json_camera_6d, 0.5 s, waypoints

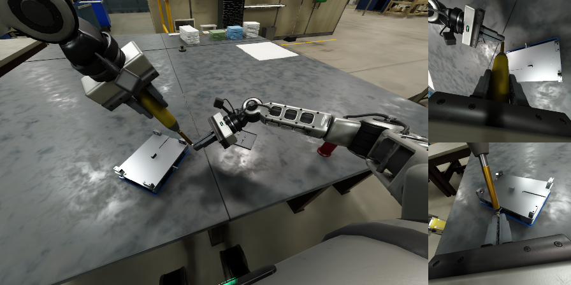R -55 11 489, -84 53 15, -32 -69 65, 2. L -138 -82 348, 24 33 91, -80 61 0, 34. Base. Head -18 47. Camera 457, 0 -68 -73
{"right": {"position": [-0.055, 0.011, 0.489], "rotation": [-0.446, -0.495, -0.746, -0.320, -0.690, 0.649], "gripper": 0.002}, "left": {"position": [-0.138, -0.082, 0.348], "rotation": [0.554, 0.725, -0.408, -0.795, 0.606, -0.003], "gripper": 0.034}, "base": [0.000, 0.000, 0.000], "head": [-0.317, 0.818]}

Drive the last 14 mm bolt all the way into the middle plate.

{"right": {"position": [-0.061, 0.005, 0.480], "rotation": [-0.444, -0.494, -0.747, -0.321, -0.691, 0.647], "gripper": 0.004}, "left": {"position": [-0.138, -0.083, 0.347], "rotation": [0.555, 0.726, -0.407, -0.795, 0.607, -0.001], "gripper": 0.000}, "base": [0.000, 0.000, 0.000], "head": [-0.316, 0.818]}
